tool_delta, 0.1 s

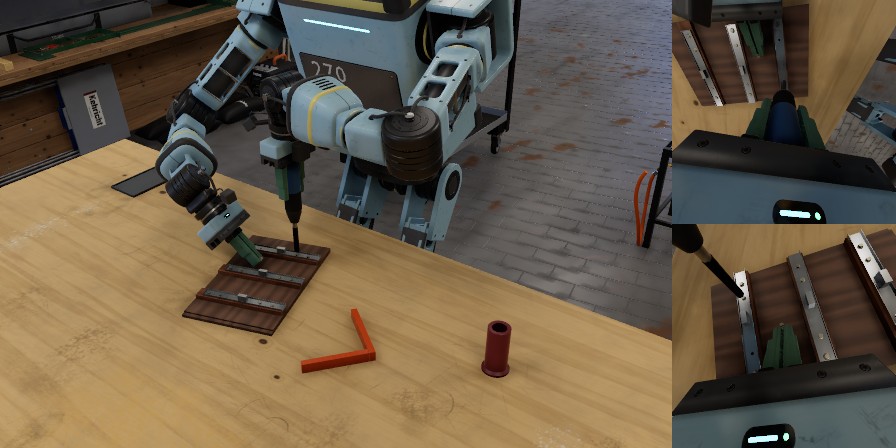R -196 811 1276, 65 71 -29, -40 0 -91, 2. L -111 661 1296, 0 100 0, 63 0 77, 35. Base. Camera 836, -2 50 87, 100 3 0

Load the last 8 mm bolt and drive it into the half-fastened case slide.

R496500504500499500498 L500499499500500500465
